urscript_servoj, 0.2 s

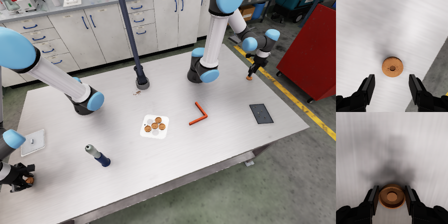R joints -50 19 121 140 90 -144, 473 -710 26, 0 -1 -100, 100 7 0, 42. L joints -85 1 136 137 90 -65, 228 782 62, 0 0 -100, -34 94 0, 55. Camera 871 -69 829, -56 16 -81, 33 94 -4
servoj([-0.8749, 0.3230, 2.1173, 2.4371, 1.5720, -2.5197]) # right
rq_move(129) # right
servoj([-1.4797, 0.0171, 2.3698, 2.3862, 1.5748, -1.1301]) # left
rq_move(91) # left

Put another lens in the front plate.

servoj([-0.8751, 0.3195, 2.1163, 2.4328, 1.5715, -2.5198]) # right
rq_move(165) # right
